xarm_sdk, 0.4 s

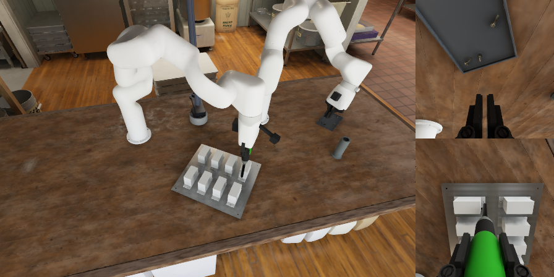R 451 101 980, 4 5 -100, 79 -61 0, 34. L 207 654 852, 9 -32 -94, 98 22 2, 5. Camera 989 -171 1624, -68 16 -71, 22 98 0
right.set_servo_cartesian([450.5, 100.8, 979.9, 180.0, -3.4, 52.2])
right.set_gripper_position(322)
left.set_servo_cartesian([207.5, 653.7, 852.0, 178.7, 19.6, 102.3])
left.set_gripper_position(48)

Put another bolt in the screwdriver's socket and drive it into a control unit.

right.set_servo_cartesian([450.6, 100.9, 980.9, 180.0, -3.4, 52.2])
right.set_gripper_position(0)
left.set_servo_cartesian([202.0, 661.9, 836.9, 180.1, 18.9, 106.3])
left.set_gripper_position(72)
